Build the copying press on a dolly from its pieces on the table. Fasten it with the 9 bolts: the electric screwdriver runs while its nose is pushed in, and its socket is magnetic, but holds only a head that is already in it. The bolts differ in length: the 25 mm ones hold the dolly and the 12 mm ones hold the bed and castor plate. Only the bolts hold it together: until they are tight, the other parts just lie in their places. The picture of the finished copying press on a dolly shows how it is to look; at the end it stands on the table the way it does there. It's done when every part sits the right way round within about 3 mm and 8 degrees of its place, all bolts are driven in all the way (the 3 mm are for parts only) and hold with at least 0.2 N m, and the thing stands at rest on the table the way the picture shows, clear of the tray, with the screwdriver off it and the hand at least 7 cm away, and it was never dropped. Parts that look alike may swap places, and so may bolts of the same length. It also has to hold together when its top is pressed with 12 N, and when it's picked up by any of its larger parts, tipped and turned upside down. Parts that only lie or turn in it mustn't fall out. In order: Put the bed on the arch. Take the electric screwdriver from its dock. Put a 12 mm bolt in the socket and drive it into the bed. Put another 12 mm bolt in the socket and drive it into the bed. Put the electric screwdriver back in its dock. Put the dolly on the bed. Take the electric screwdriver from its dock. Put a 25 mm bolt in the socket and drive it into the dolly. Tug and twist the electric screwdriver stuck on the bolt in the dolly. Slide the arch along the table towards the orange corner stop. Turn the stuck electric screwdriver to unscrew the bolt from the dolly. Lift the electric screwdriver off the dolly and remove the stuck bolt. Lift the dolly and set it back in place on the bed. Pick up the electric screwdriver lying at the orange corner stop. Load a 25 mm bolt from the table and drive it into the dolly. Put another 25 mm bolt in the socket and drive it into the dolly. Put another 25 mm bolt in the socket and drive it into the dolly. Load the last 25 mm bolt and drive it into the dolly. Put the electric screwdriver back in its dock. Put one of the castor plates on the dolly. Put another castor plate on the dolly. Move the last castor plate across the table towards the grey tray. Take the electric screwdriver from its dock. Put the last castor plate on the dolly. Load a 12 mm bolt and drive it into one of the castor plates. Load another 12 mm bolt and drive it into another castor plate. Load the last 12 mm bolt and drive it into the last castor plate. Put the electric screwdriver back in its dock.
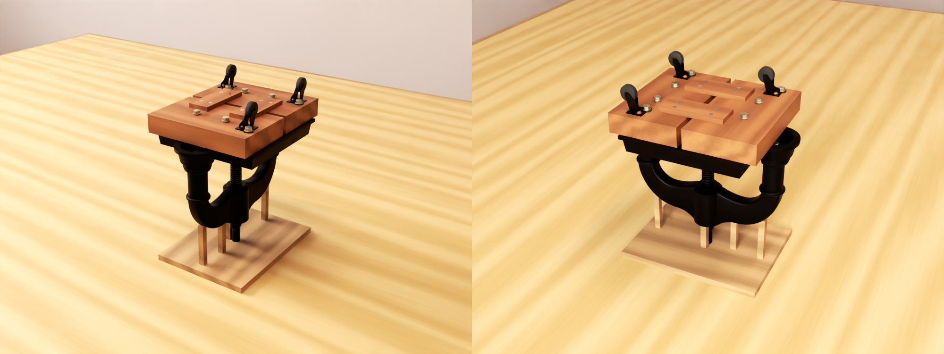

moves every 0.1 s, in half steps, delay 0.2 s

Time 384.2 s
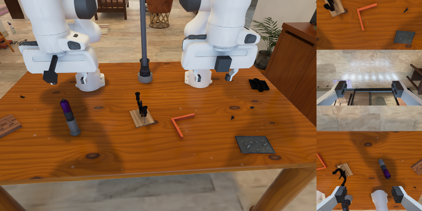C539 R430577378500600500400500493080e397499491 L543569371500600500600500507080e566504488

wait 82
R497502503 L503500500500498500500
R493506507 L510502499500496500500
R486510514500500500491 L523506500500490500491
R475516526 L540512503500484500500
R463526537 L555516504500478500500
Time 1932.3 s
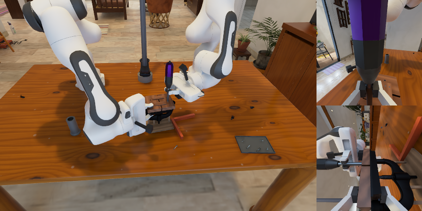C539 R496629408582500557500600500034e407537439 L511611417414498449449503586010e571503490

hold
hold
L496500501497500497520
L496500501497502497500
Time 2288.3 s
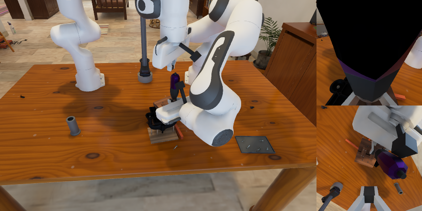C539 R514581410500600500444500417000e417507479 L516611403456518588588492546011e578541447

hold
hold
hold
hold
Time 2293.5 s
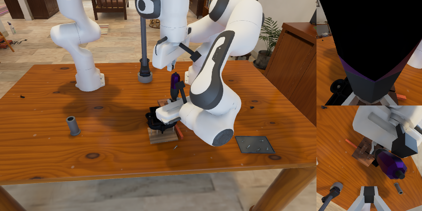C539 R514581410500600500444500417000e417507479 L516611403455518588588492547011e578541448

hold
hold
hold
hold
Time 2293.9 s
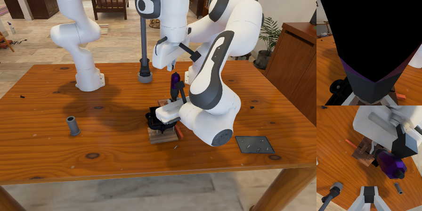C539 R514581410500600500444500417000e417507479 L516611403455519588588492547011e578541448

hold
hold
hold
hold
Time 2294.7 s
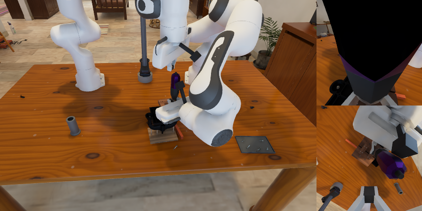C539 R514581410500600500444500417000e417507479 L516611403456519588588492546011e578541447

hold
hold
hold
hold
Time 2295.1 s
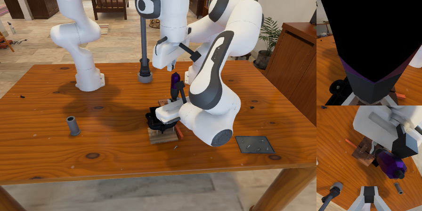C539 R514581410500600500444500417000e417507479 L516611403456519588588492546011e578541447

hold
hold
hold
hold
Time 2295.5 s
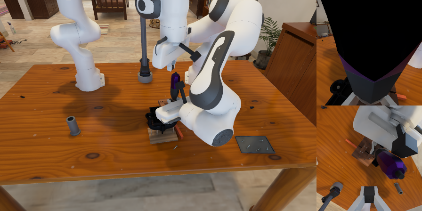C539 R514581410500600500444500417000e417507479 L516611403455519588588492547011e578541448

hold
hold
hold
hold
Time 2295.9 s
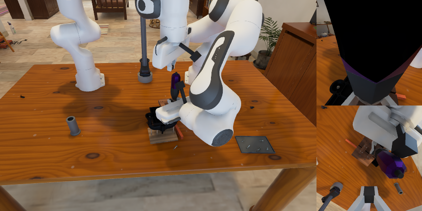C539 R514581410500600500444500417000e417507479 L516611403455518588588493546011e578541448

hold
hold
hold
hold
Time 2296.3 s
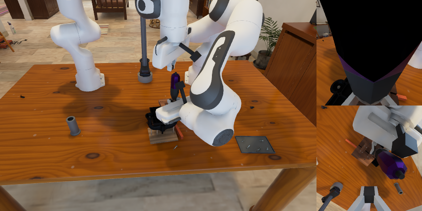C539 R514581410500600500444500417000e417507479 L516611403455518587588492547011e579541448

hold
hold
hold
hold
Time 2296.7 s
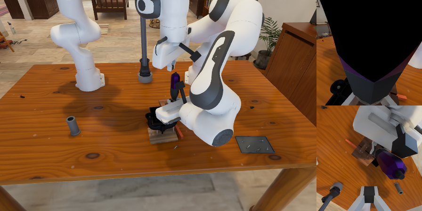C539 R514581410500600500444500417000e417507479 L516611403455519588588492547011e578541448

hold
hold
hold
hold
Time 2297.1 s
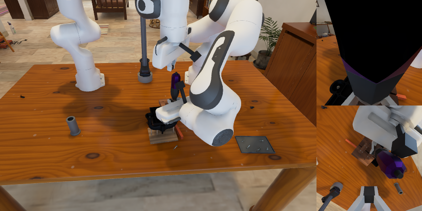C539 R514581410500600500444500417000e417507479 L516611403455519588588493546011e578541448

hold
hold
hold
hold
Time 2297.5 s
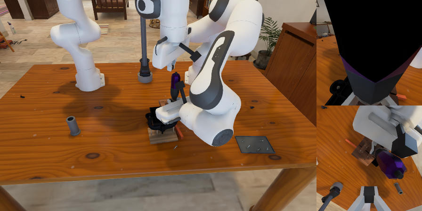C539 R514581410500600500444500417000e417507479 L516611403455519587588493547011e578541448

hold
hold
hold
hold
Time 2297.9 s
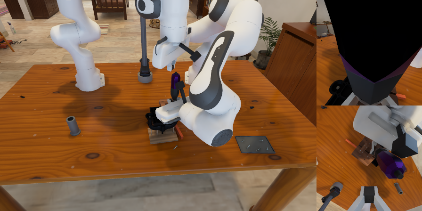C539 R514581410500600500444500417000e417507479 L516611403456519588588493546011e578541447

hold
hold
hold
hold
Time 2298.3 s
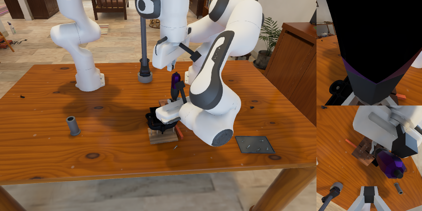C539 R514581410500600500444500417000e417507479 L516611403455518588588493547011e578541448

hold
hold
hold
hold
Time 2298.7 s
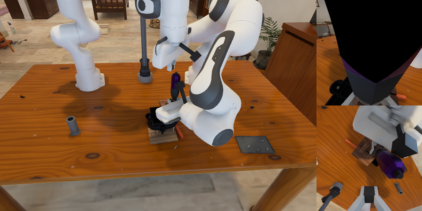C539 R514581410500600500444500417000e417507479 L516611403455518587588493547011e578541448

hold
hold
hold
hold
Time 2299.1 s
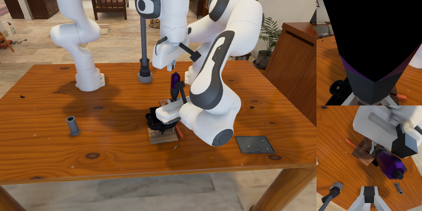C539 R514581410500600500444500417000e417507479 L516611403455519587588493547011e578541448

hold
hold
hold
hold
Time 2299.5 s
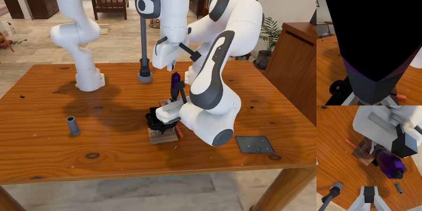C539 R514581410500600500444500417000e417507479 L516611403455518587588493547011e578541448

hold
hold
hold
hold
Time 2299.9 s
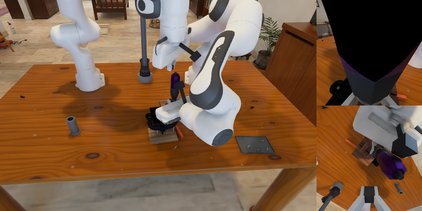C539 R514581410500600500444500417000e417507479 L516611403456518588588493546011e578541448

hold
hold
hold
hold
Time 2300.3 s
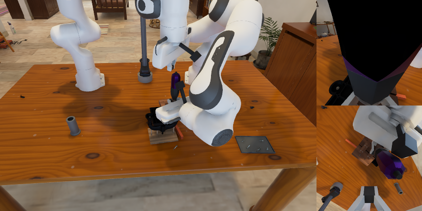C539 R514581410500600500444500417000e417507479 L516611403455519588588493547011e578541448

hold
hold
hold
hold
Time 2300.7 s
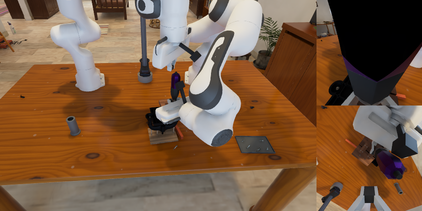C539 R514581410500600500444500417000e417507479 L516611403455518587588493547011e578541448

hold
hold
hold
hold
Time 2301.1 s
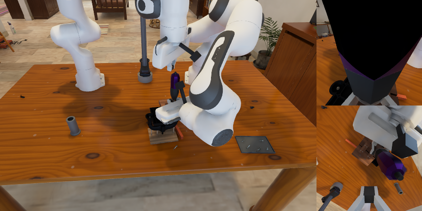C539 R514581410500600500444500417000e417507479 L516611403455518587588493547011e578541448

hold
hold
hold
hold
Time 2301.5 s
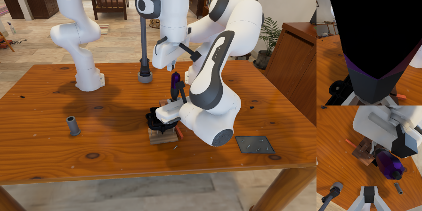C539 R514581410500600500444500417000e417507479 L516611403456519588588493546011e578541448

hold
hold
hold
hold
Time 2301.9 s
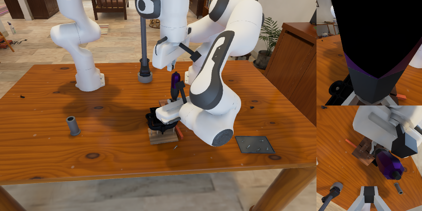C539 R514581410500600500444500417000e417507479 L516611403456519588589493546011e578541447

hold
hold
hold
hold
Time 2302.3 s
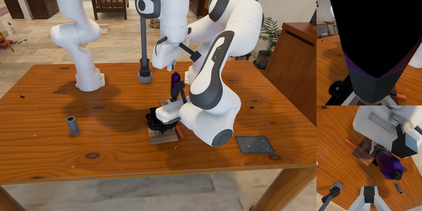C539 R514581410500600500444500417000e417507479 L516611403456519588588493546011e578541448

hold
hold
hold
hold
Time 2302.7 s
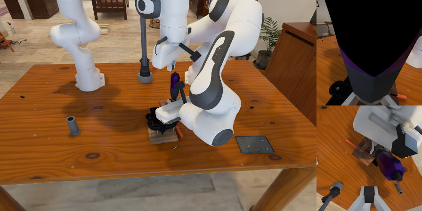C539 R514581410500600500444500417000e417507479 L516611403455518588588493547011e578541448

hold
hold
hold
hold
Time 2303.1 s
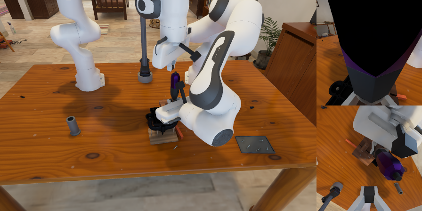C539 R514581410500600500444500417000e417507479 L516611403455519587588493547011e578541448

hold
hold
hold
hold
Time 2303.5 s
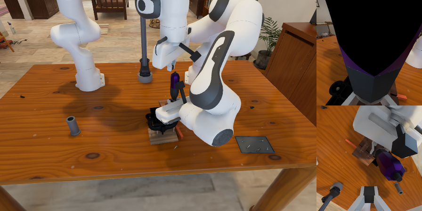C539 R514581410500600500444500417000e417507479 L516611403455519587588493547011e578541448

hold
hold
hold
hold
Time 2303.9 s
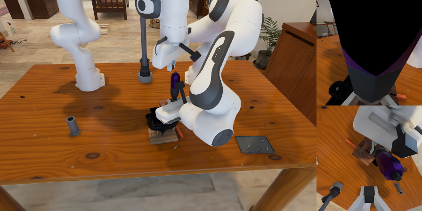C539 R514581410500600500444500417000e417507479 L516611403455519588588493547011e578541448

hold
hold
hold
hold
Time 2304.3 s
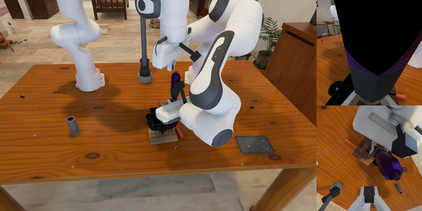C539 R514581410500600500444500417000e417507479 L516611403455519588588493546011e578541448

hold
hold
hold
hold
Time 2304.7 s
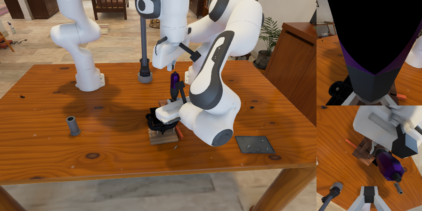C539 R514581410500600500444500417000e417507479 L516611403455518587588493547011e578541448

hold
hold
hold
hold
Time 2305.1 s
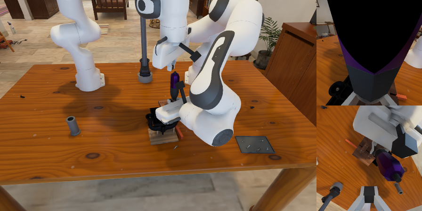C539 R514581410500600500444500417000e417507479 L515611403455518587588493547011e578541448

hold
hold
hold
hold
